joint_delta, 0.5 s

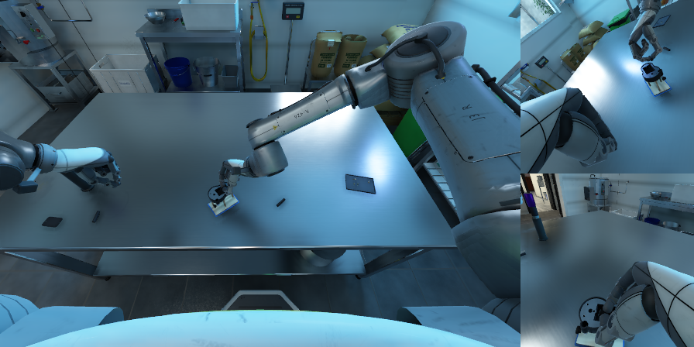R joints 94 29 -106 103 -136 23 -70, 489 125 115, -30 41 -86, 87 48 -8, 0, tips 18 41 122, 20 60 123, 7 49 68, -11 46 60. L joints 94 111 -122 135 86 -23 -3, 452 425 203, 0 0 -100, -77 64 0, 0, tips 18 -47 132, 18 -54 135, 7 -49 67, -11 -47 60. Torso joints 731. Base. Head 0 52. Camera 130 3 663, 61 0 -79, 0 -100 0

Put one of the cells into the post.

R481491499467462424472500t501506497i501495498m500500500r500500500 Lt505466480i508535477m500500500r500500500 B500500500
